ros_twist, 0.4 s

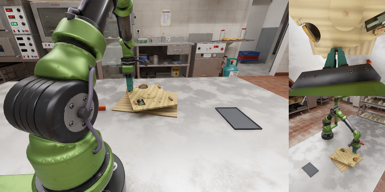R 476 -66 58, 0 0 -100, -100 7 0, 11. Camera -174 -122 314, 90 -2 -43, -3 -100 -1

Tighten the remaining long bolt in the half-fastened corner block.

twist: {linear: {x: 0.007, y: 0.001, z: 0.000}, angular: {x: 0.00, y: 0.00, z: 1.36}}
gripper: {position: 0.011}
